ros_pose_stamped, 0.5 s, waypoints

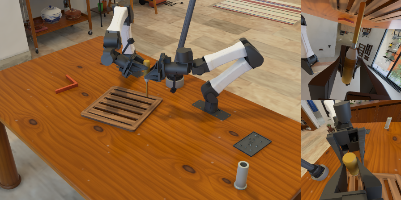R 260 57 231, -45 79 -42, 87 49 -1, 31. L 256 63 184, 50 -86 -6, 87 50 0, 58. Camera 1321 1198 1026, -58 -61 -54, -72 69 -2
right_pose: {position: {x: 0.2595, y: 0.0574, z: 0.2315}, orientation: {x: -0.426, y: -0.726, z: -0.270, w: 0.468}}
right_gripper: {position: 0.0313}
left_pose: {position: {x: 0.2565, y: 0.0632, z: 0.1840}, orientation: {x: 0.365, y: 0.631, z: -0.341, w: 0.594}}
left_gripper: {position: 0.0583}

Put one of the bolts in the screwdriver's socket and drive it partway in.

right_pose: {position: {x: 0.2598, y: 0.0574, z: 0.2324}, orientation: {x: -0.420, y: -0.727, z: -0.272, w: 0.470}}
right_gripper: {position: 0.0213}
left_pose: {position: {x: 0.2499, y: 0.0747, z: 0.1824}, orientation: {x: 0.360, y: 0.633, z: -0.342, w: 0.594}}
left_gripper: {position: 0.0579}
